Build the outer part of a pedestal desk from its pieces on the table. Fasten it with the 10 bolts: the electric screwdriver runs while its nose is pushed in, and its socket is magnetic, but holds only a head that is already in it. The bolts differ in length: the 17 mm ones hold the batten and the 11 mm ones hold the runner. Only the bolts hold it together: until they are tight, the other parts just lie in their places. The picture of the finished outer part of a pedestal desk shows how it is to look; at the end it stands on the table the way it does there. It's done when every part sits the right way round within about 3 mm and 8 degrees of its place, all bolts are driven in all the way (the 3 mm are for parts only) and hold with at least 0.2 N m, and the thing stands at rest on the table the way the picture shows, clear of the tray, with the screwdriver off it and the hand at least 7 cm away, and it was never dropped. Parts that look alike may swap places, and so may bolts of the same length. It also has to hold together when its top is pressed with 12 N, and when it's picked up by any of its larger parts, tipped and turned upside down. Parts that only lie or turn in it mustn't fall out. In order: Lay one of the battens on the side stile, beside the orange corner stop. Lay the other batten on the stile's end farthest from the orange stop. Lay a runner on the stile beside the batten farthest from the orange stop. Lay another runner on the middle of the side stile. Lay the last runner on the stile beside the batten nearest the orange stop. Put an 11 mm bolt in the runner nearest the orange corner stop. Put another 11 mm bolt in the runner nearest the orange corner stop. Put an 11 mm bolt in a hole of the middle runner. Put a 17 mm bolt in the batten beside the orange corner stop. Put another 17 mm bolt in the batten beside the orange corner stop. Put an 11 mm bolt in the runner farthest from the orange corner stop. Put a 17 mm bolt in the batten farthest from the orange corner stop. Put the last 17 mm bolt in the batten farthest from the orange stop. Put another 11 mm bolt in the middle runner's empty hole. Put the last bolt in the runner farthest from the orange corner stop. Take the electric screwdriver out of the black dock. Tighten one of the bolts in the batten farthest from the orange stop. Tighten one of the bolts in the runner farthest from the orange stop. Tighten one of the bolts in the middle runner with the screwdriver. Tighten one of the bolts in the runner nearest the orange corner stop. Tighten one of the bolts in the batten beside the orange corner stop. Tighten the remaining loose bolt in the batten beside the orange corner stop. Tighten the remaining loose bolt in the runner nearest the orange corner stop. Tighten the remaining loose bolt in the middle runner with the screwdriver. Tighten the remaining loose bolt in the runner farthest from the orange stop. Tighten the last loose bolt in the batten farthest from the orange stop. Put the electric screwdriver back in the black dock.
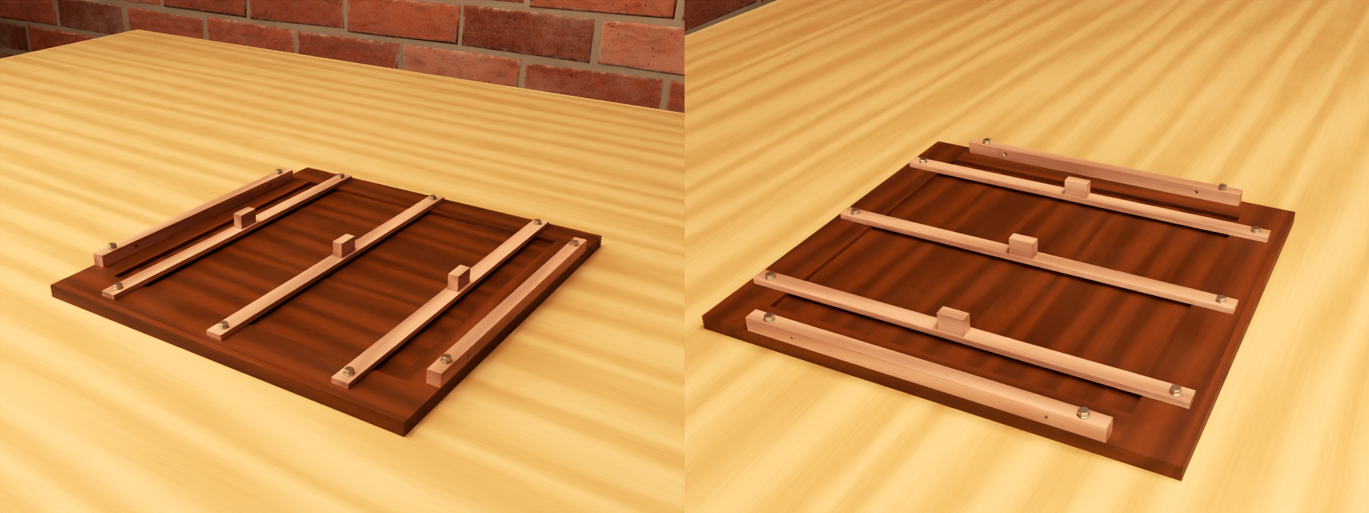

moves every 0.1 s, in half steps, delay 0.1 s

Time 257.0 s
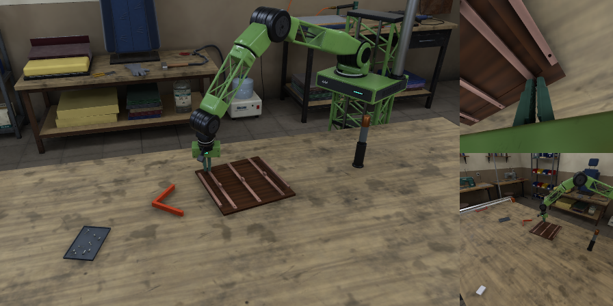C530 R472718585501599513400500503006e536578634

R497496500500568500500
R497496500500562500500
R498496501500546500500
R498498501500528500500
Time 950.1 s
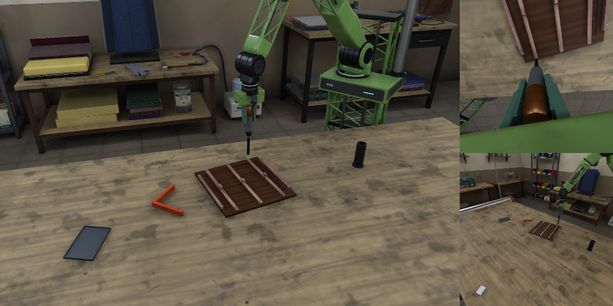C530 R515672606500600498408499460030e567517655

R505510490
R505512490
R502510496
R500506500
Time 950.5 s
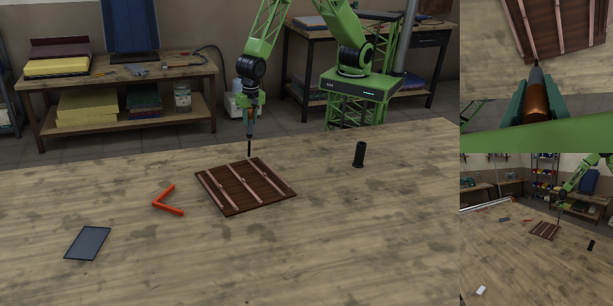C530 R516674604500600499408500460030e567518653

R500508500
R500508500
R500506500
R500506500
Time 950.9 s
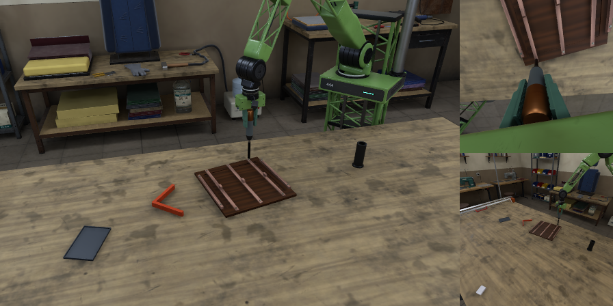C530 R516676604500600498408499460030e566520653

R500508500
R500508500
R500510500
R500510500
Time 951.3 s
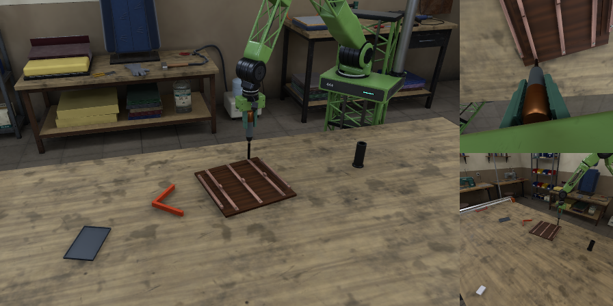C530 R516677604500600498408499460030e566520652

hold
hold
hold
hold
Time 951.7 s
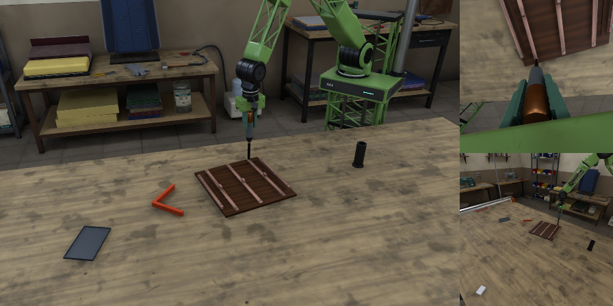C530 R516678604500600498408499460030e565521652

R500508500
hold
hold
hold
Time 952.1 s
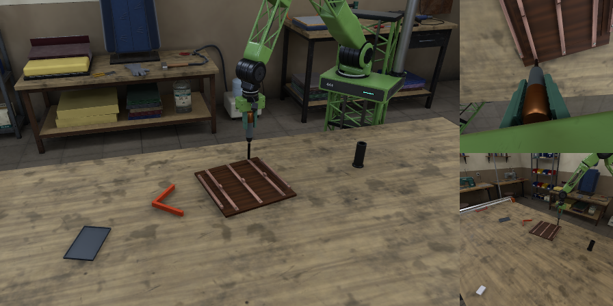C530 R516678604500600498408499460030e565521652

hold
R500508500
hold
hold
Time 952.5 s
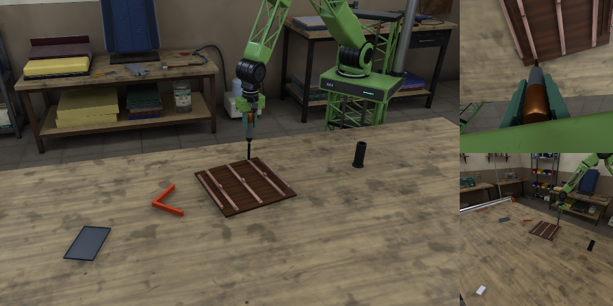C530 R516678604500600498408499460030e565521652

hold
hold
R500508500
hold
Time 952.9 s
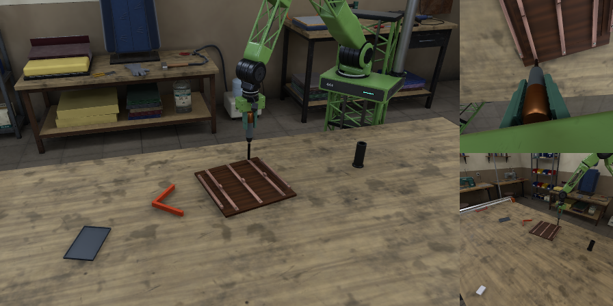C530 R516678604500600498408499460030e565521652

hold
hold
R500508500
hold
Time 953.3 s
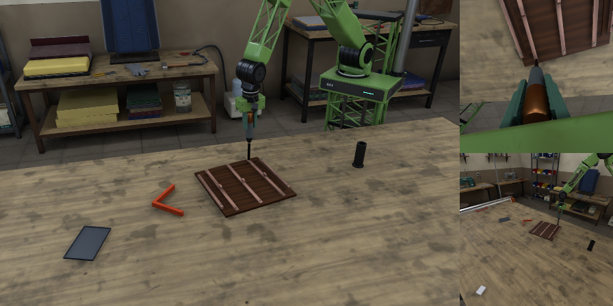C530 R516678604500600499408499460030e565521652

hold
R500508500
hold
hold
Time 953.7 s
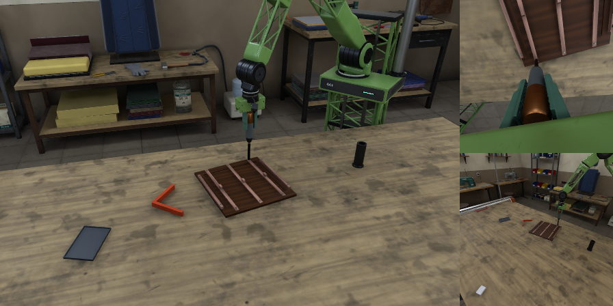C530 R516679604500600498408499460030e565521652

hold
hold
R500510500
R502508499
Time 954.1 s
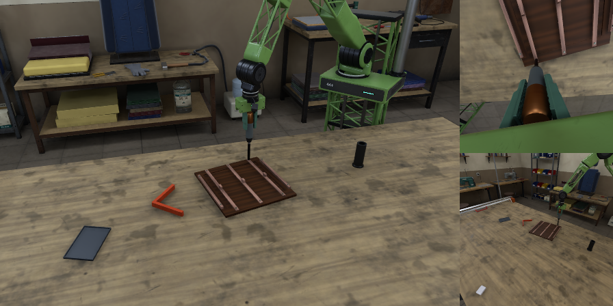C530 R516679604500600499408499460030e565521651

hold
hold
R500508500
hold
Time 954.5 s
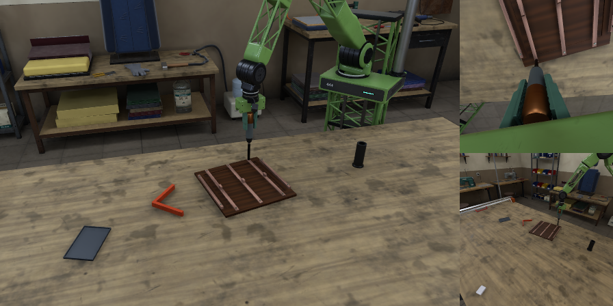C530 R516679604500600498408499460030e565521651

hold
hold
hold
hold
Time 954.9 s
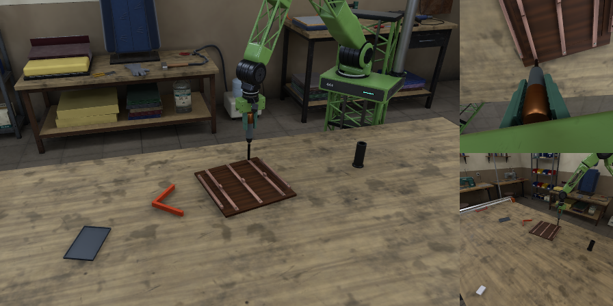C530 R516679604500600499408499460030e565522651

R500508500
hold
hold
hold
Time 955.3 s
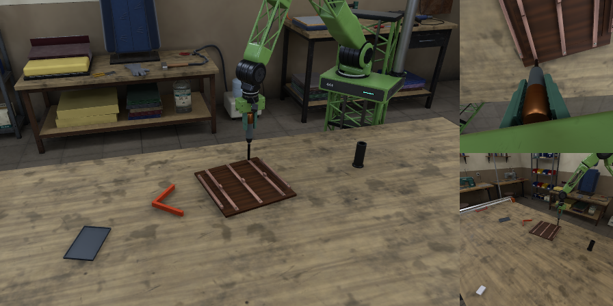C530 R516679604500600498408499460030e565522651

hold
hold
hold
hold
hold
R500508500
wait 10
R502504499
R503502497501500502500
R506502495503500503500
R509502492507500505500
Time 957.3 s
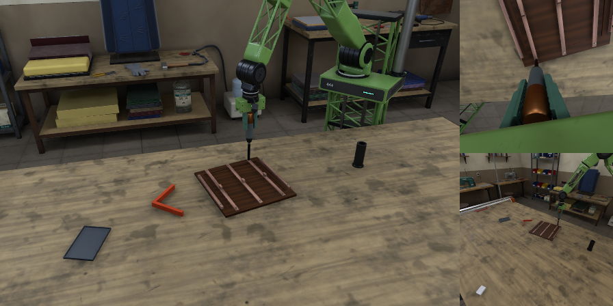C530 R516679604499600499408499460030e565521651

R512502489508500506500
R515504487511500509500
R518506484512500511500
R520506483511500509500
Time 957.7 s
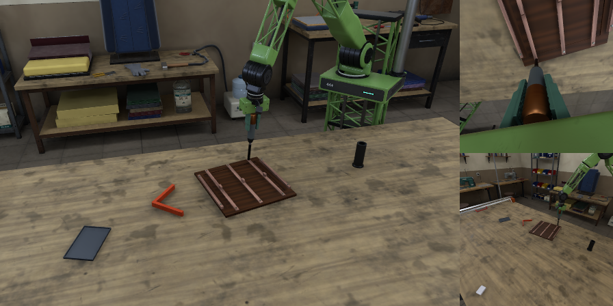C530 R518678602492600506409496460030e570522647

R518506481511500509500
R518508481509500508500
R520510483509500508500
R521510482508500509500
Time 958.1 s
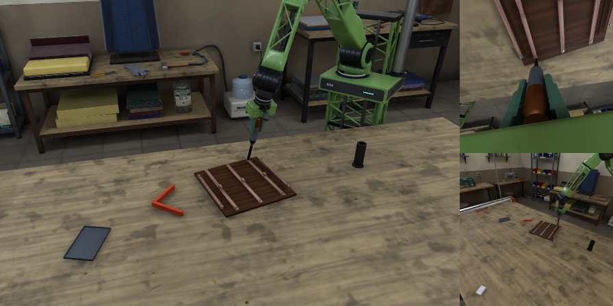C530 R521679599482597517409491459030e575524639

R521510482508500506500
R520508483507500505500
R517506485507500505500
R514496488504500502500
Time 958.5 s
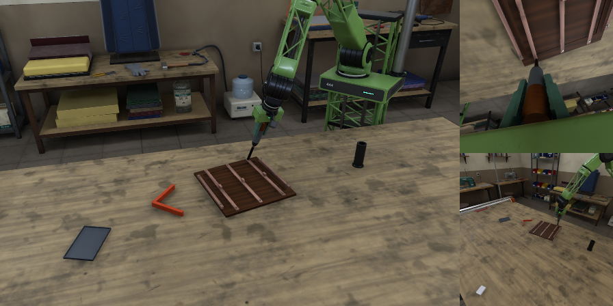C530 R525680595473593526410486458030e580527632

R509486492503500500500
R502474499
R500468500
R501470502
